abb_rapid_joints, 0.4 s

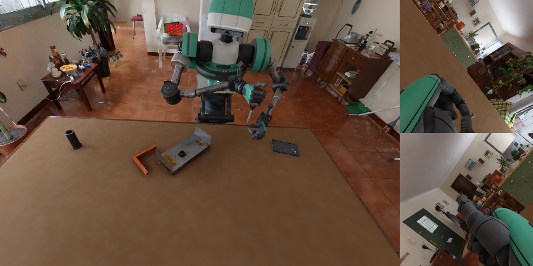R joints 67 18 -77 120 153 65 -16, 468 167 1128, 40 91 9, 90 -41 12, 0, tips 66 94 80, 21 36 69, 5 32 58, -11 29 54, -27 36 68. L joints -12 48 -17 119 -141 -11 -90, 452 130 891, 36 -93 7, -93 -35 5, 0, tips 17 -39 106, 19 -51 108, 7 -43 71, -10 -41 63, -22 -40 57. Torso joints 229. Base. Camera 1157 -175 1515, -74 5 -68, 1 100 7
T_ROB_R: MoveAbsJ [66.8,18.4,-76.9,120.5,152.8,64.9,-16.3], vmax, fine, tool0;
T_ROB_R: g_MoveTo 0.0;
T_ROB_R: Set_thumb [66.0,94.2,79.7];
T_ROB_R: Set_index [21.5,36.3,68.6];
T_ROB_R: Set_middle [5.3,31.7,57.8];
T_ROB_R: Set_ring [-11.5,29.3,54.3];
T_ROB_R: Set_little [-27.3,35.9,67.6];
T_ROB_L: MoveAbsJ [-12.3,47.9,-17.3,119.2,-141.2,-10.9,-89.5], vmax, fine, tool0;
T_ROB_L: g_MoveTo 0.0;
T_ROB_L: Set_thumb [17.4,-38.7,106.3];
T_ROB_L: Set_index [19.1,-51.4,107.9];
T_ROB_L: Set_middle [6.6,-43.2,70.5];
T_ROB_L: Set_ring [-9.6,-40.9,63.2];
T_ROB_L: Set_little [-21.5,-39.6,56.7];
Set_torso [229.3];
Set_base [0.0,0.0,0.0];

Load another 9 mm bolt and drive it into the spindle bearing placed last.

T_ROB_R: MoveAbsJ [65.7,19.3,-77.8,120.3,151.2,63.1,-15.5], vmax, fine, tool0;
T_ROB_R: Set_thumb [64.0,95.3,79.7];
T_ROB_R: Set_index [22.1,37.4,65.1];
T_ROB_R: Set_middle [5.2,34.9,56.8];
T_ROB_R: Set_ring [-11.9,31.2,51.0];
T_ROB_R: Set_little [-28.0,37.0,64.9];
T_ROB_L: MoveAbsJ [-6.3,45.3,-25.4,115.0,-142.8,-19.4,-88.1], vmax, fine, tool0;
T_ROB_L: Set_thumb [17.5,-39.7,105.2];
T_ROB_L: Set_index [19.1,-49.8,106.9];
T_ROB_L: Set_middle [5.8,-43.3,70.6];
T_ROB_L: Set_ring [-9.6,-40.9,63.3];
T_ROB_L: Set_little [-21.4,-39.6,56.7];
Set_base [-0.1,-0.1,0.0];
